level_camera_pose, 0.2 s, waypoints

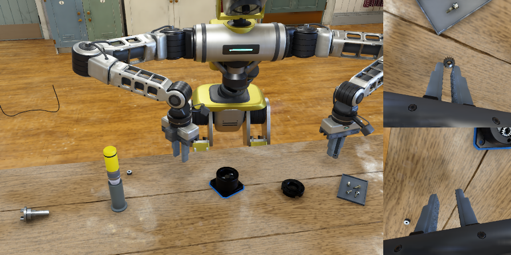R -35 671 832, 0 100 0, 70 0 -71, 27. L 452 697 882, 1 100 0, -95 0 -30, 13. Base. Camera 1535, 0 57 82, 100 0 0
R491668458500600500570500429027 L613674470501600500405500470013 B500500500

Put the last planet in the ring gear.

R479670460500600500575500433027 L601673464501600500406500466008
